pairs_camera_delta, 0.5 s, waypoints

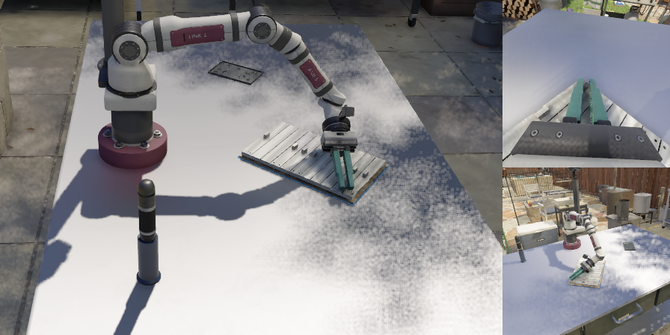R 222 39 1564, 8 86 -50, -99 0 -15, 11. Camera 925, 7 -83 -56

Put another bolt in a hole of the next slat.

position x=-19 y=-64 z=+19 rotation rx=+2.6 ry=-5.6 rz=+4.3
